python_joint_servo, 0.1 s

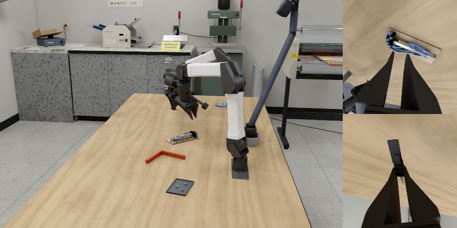R joints -9 13 102 49 74 -57, 432 -350 73, 32 22 -92, -75 66 -10, 12. L joints 32 7 91 73 64 -15, 279 88 158, -10 -45 -89, 74 56 -37, 18. Camera 153 1757 693, 13 -95 -30, -99 -14 0
right.servo_j([-0.162, 0.219, 1.773, 0.851, 1.296, -0.992])
right.gripper.move(0.012)
left.servo_j([0.561, 0.116, 1.586, 1.271, 1.125, -0.263])
left.gripper.move(0.018)

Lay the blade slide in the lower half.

right.servo_j([-0.066, 0.139, 1.884, 0.738, 1.217, -1.090])
right.gripper.move(0.001)
left.servo_j([0.561, 0.223, 1.517, 1.294, 1.083, -0.074])
left.gripper.move(0.015)
